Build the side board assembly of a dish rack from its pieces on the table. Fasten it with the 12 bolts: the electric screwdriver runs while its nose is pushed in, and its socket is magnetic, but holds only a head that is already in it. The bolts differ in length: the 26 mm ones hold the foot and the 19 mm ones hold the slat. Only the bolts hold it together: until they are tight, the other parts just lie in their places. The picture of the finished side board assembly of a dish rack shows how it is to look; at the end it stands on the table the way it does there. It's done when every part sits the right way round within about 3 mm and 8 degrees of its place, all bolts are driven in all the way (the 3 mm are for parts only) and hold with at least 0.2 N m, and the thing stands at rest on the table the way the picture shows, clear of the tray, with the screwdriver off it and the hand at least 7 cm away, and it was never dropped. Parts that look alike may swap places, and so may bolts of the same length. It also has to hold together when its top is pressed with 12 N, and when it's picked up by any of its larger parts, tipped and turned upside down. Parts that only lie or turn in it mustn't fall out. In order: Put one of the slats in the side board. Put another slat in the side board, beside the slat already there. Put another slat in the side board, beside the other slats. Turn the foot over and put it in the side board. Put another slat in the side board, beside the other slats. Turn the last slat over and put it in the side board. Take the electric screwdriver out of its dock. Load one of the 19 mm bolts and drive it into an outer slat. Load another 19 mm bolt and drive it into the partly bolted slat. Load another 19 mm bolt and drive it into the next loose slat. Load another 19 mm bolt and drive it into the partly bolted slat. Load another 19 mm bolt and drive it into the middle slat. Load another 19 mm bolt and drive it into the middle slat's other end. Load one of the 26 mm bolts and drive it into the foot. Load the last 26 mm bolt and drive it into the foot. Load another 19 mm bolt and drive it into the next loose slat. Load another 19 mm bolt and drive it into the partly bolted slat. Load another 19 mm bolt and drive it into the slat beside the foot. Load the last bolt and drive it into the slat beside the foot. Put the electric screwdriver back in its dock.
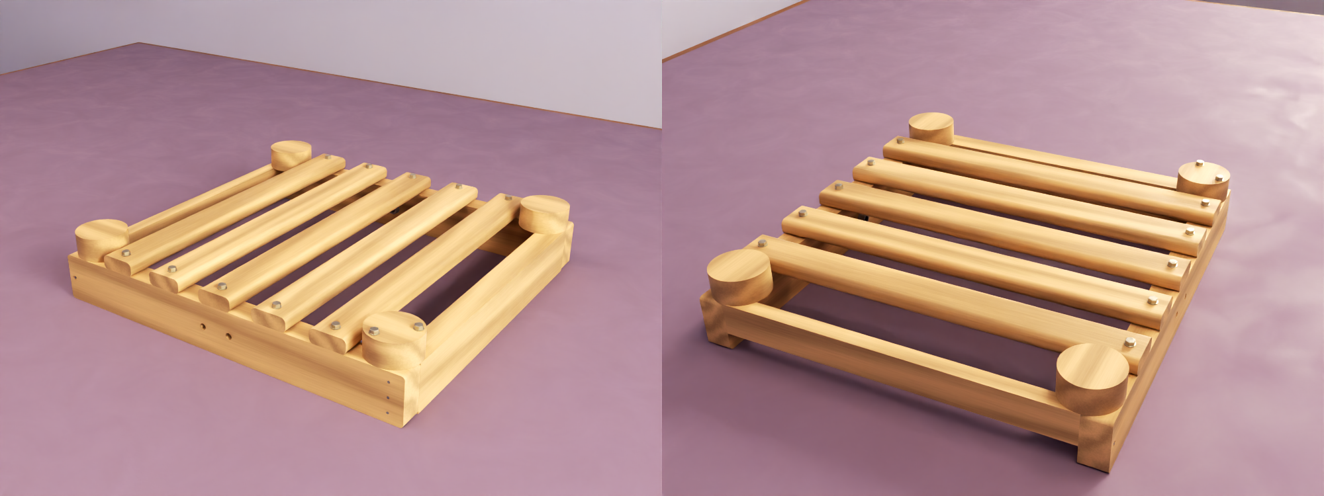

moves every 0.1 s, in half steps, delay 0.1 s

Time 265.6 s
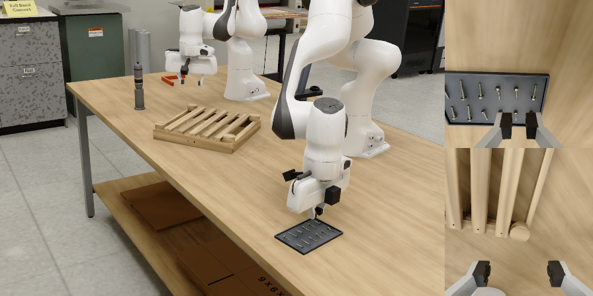C522 R469624719500600499402500520060e518498794 L561653517500600500574500567014e580524601

R409466553502492501500
R409468553500490500500
R409468553500490500500
R407468555502490501500
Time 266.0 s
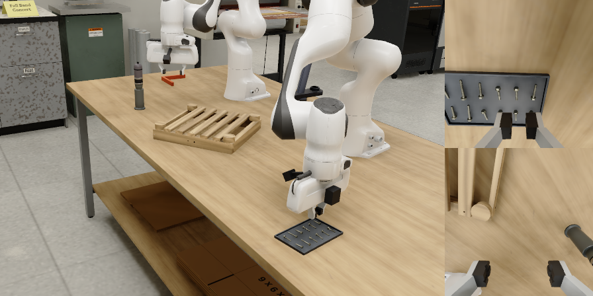C522 R450617730500600499401500512060e517498798 L561653517500600500574500567014e580524602

R409466556502490501500
R409468556502492501500
R412468553502492501500
R418472548502492501500
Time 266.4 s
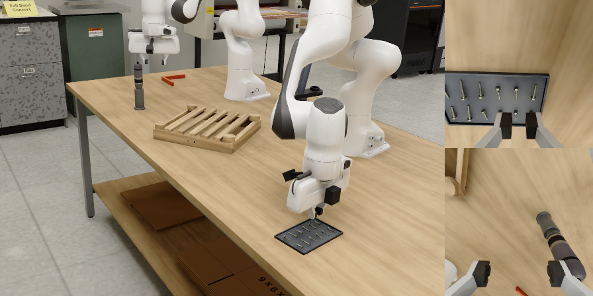C522 R428610743500600500400500504060e513498800 L561653517500600500574500567014e580524602

R431478540500492500500
R447488531500494500500
R467498519
R482502508502500501500
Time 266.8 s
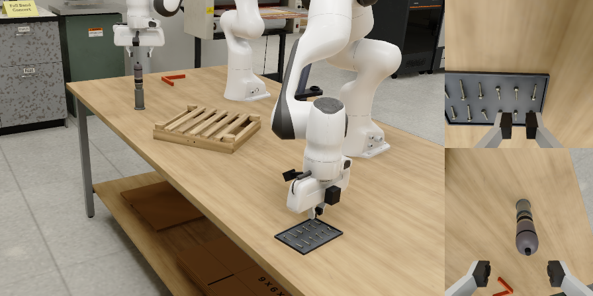C522 R415606751501600499400501498060e508499799 L561653517500600500574500567014e580524602

hold
R497500500
hold
R500500500
hold
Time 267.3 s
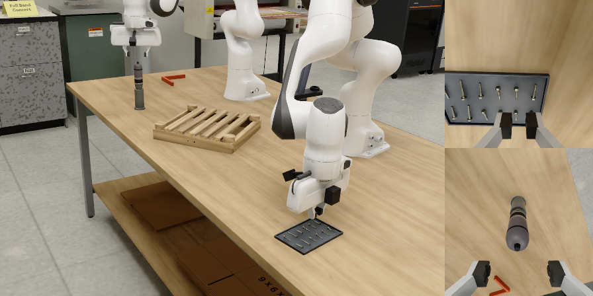C522 R414606752500600500400500498060e508499799 L561653517500600500574500567014e580524602

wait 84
L500502500500500500496
R502506501 L498510499
R502516501 L497520497500502500500
R503530500 L496528499
R503540500 L497530497500502500500
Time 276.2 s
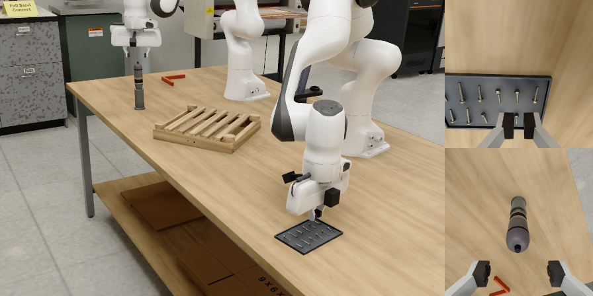C522 R414608752500600500400500498060e507499798 L560655517500600501575500567010e579526600

R503548500 L497524500
R502548501 L500514500
R502542501 L500508500
R500532500
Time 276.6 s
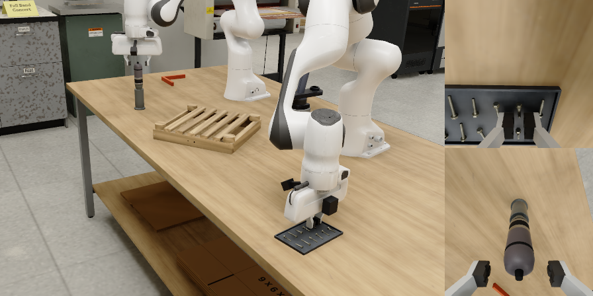C522 R414617752501600500400501498060e503500795 L560660517500600501575500566010e578529598

R500520500 L500504500
R500512500
L500502500
hold
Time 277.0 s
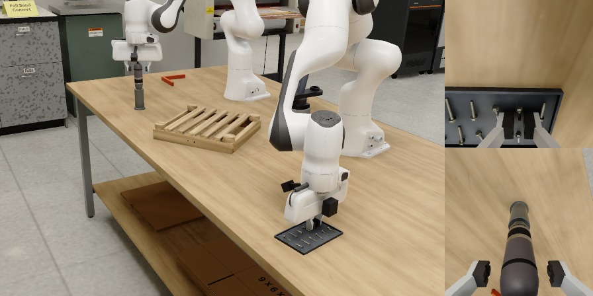C522 R414622752500600500400500498060e500501794 L560661517500600501575500566010e578529598

hold
R502500501500500500460
R502500501500500500460 L500502500
R499500502500500500460
R499500502500500500460
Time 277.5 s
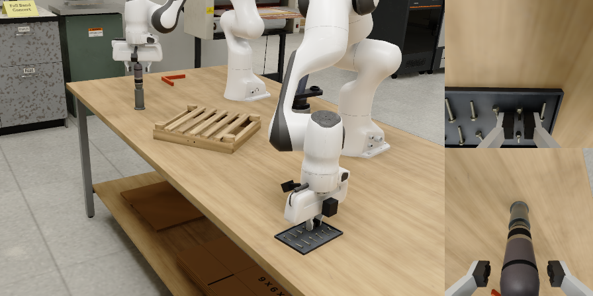C522 R414622752500600500400500498054e500501794 L560661517500600500575500566010e578530598

R500500500500500500460
hold
hold
hold
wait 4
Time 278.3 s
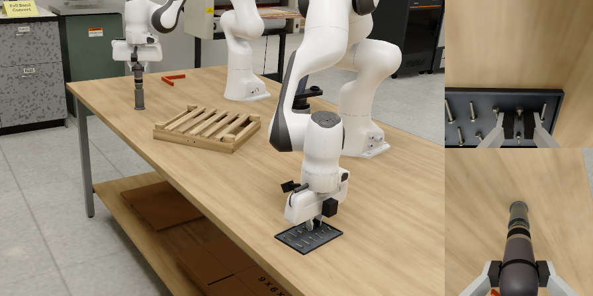C522 R414622752500600500400500498035e500501794 L560661517500600501575500566010e578530598

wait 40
L500500500500500500497
R500494500
R500484500 L500500500500500500494
R500464500
R498444499
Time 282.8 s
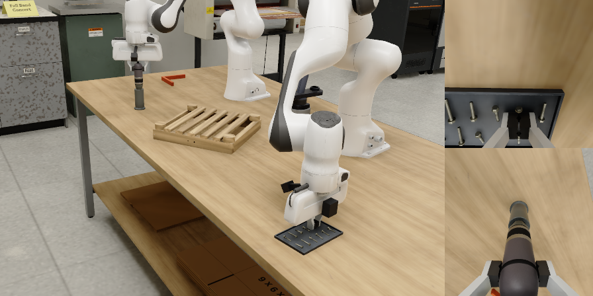C522 R414621752500600500400500498035e500501794 L560661517500600501575500566001e578530598

R498428499
R498422499
R502424494500498500500 L500494500
R510430485500496500500 L500486503
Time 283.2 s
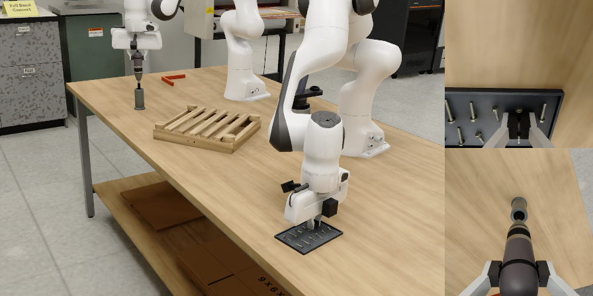C522 R414608752500600500400500498035e508499798 L560661517500600501575500566001e578530598

R525442468500492500500 L495472512505502504500
R539456452500488500500 L488462526510502506500
R553474432500482500500 L479452545519504509500
R562482422500480500500 L471450567526506512500
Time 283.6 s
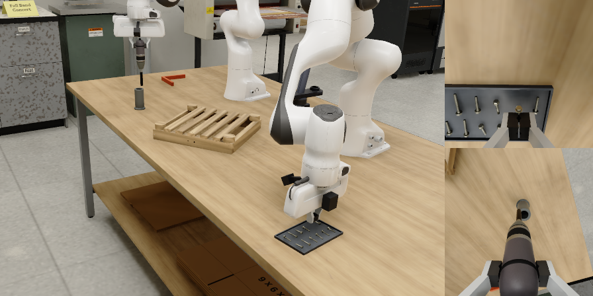C522 R419596746500600500400500493035e514498802 L559656520497600504576499565001e580526600

R568486416500478500500 L465452583534506516500
R566486414500478500500 L461454594538506520500
R567488413500478500500 L457460598541508523500
R568488413500478500500 L457462598541508523500
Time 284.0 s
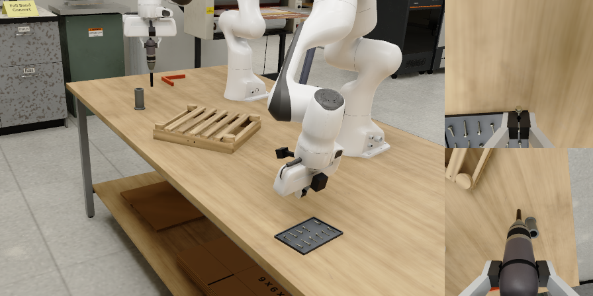C522 R433593729500600500403500478035e518497801 L552646536488596525579494561001e586517606

R566488412498478499500 L458468601543506524500
R566488414498478499500 L458470601542506525500
R566488414500478500500 L459474602542506525500
R569488414500480500500 L456474602542506525500
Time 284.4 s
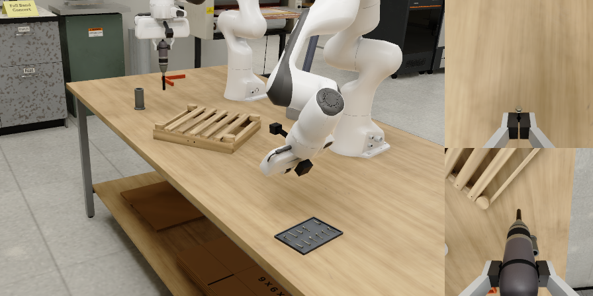C522 R449590708500600500408500460035e518498797 L542639559473579554584491554001e590513610

R569492414500480500500 L458474604543506527500
R566490414498478499500 L458476604543506527500
R566490414498478499500 L458480601542504528500
R568488413498478499500 L456486602542504528500
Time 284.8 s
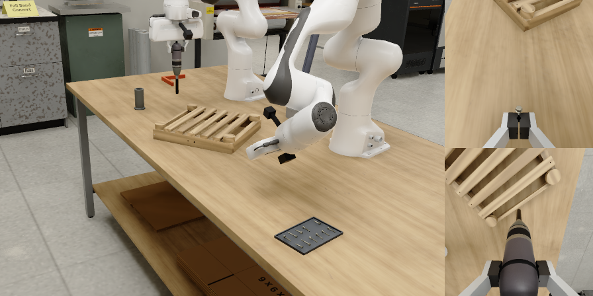C522 R461589693500600501414500448035e516499792 L534634578465558573587492549001e590513610

R569488414499478502500 L456490602542502528500
R568490413499478502500 L456496602540502527500
R570490413500478500500 L460500598539502526500
R569490414498478499500 L461504594537502524500
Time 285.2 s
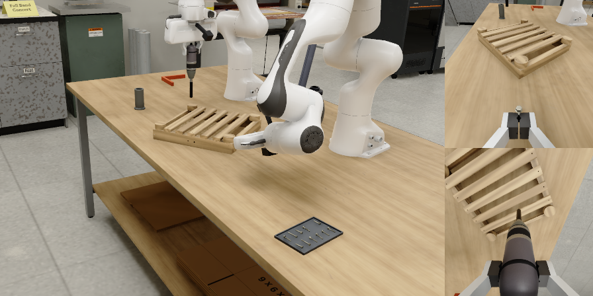C522 R477586672500600501425500434035e512502780 L524632602458524587590496544001e586518605

R569488414498478499500 L466504582530500521500
R568488413498478499500 L472506569522498514500
R568490413500478500500 L479504548512498508500
R568490413499478502500 L487504531505500504500
